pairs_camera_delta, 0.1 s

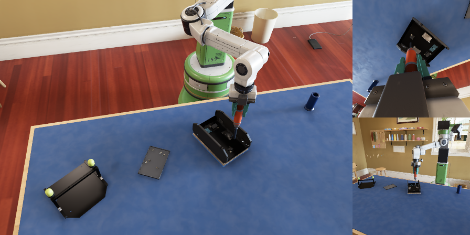R 245 -21 1114, 3 70 71, -99 -8 12, 30. Base. Camera 1819, 0 -66 -75

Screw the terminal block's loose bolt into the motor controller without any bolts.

position x=-10 y=+20 z=+13 rotation rx=+0.0 ry=+1.2 rz=+1.3 grip=-30
